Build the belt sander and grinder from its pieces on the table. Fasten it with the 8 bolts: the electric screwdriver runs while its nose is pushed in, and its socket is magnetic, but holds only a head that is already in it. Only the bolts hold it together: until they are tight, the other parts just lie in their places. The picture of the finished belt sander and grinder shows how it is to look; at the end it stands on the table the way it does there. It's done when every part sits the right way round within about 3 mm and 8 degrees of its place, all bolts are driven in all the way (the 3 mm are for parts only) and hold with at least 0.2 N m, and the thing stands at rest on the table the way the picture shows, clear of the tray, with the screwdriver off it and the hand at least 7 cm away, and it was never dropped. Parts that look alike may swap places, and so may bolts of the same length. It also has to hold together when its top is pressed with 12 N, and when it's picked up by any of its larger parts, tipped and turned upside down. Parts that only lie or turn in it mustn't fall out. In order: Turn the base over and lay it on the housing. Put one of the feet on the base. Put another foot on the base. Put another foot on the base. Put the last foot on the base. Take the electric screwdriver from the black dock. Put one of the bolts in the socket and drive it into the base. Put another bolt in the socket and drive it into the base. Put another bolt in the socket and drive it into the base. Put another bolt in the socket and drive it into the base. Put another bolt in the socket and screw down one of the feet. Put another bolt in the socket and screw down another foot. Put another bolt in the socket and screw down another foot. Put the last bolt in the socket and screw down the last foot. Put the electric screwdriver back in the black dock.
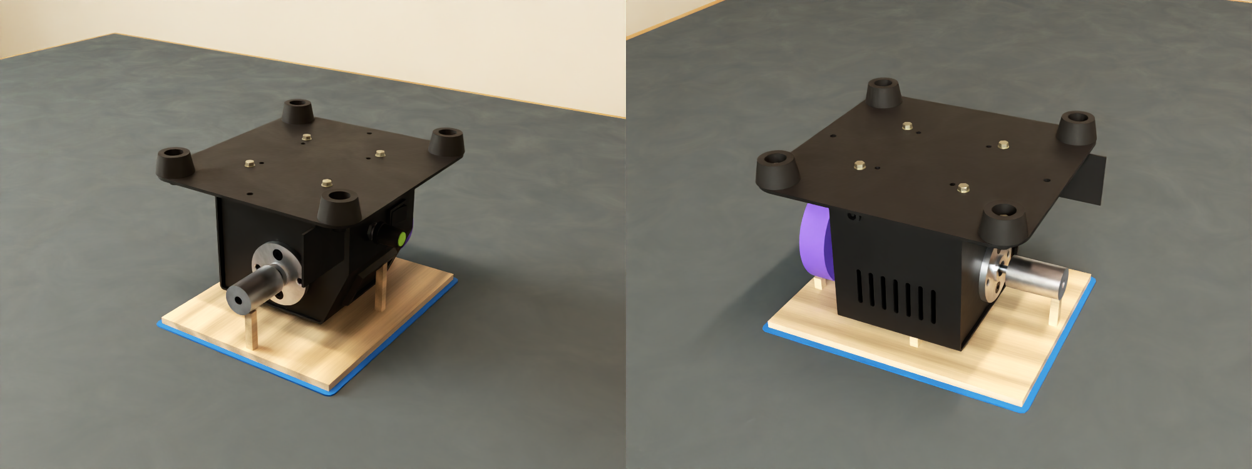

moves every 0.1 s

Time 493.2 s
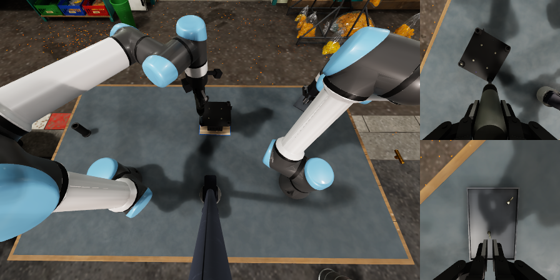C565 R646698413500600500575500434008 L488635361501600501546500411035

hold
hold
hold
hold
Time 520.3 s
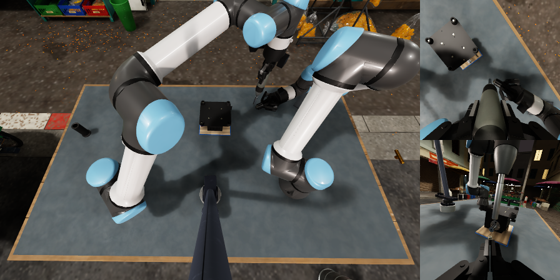C565 R565682389408513462461490591002 L557629387500600501559500580035

R489497497486504501500 L508502503500493500500
R493498498491502501500 L506503502500496500500
R497500500496501500500 L504505502500497500500
L503505501
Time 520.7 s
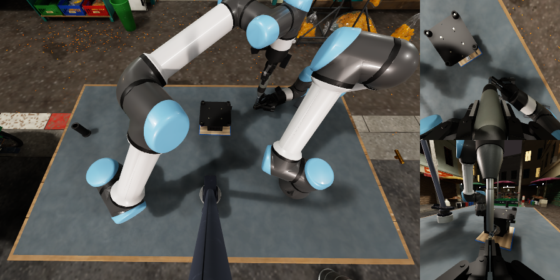C565 R562681389407508463463500593002 L560631388500600501554500584035

hold
R500499500
hold
hold
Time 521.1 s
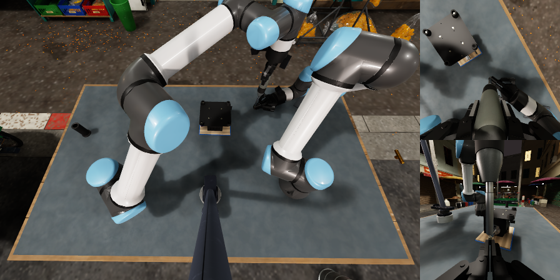C565 R562681389407509464463500593002 L560632388500600501554500584035

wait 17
L499501500
L499503499
L499504499
L500504499
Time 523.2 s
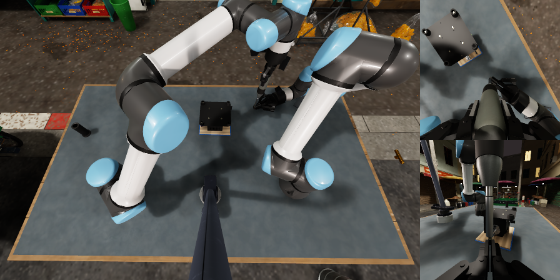C565 R562681389407509464463500593002 L559633388500600501554500584035

L500502499
L500500498
R500499500 L501500499
L502500500
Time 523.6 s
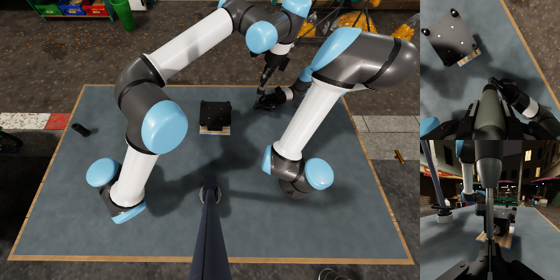C565 R562681389407509463463500593002 L560634387499600501554499584035

L502500501
L501500502
L499500502
L498501502
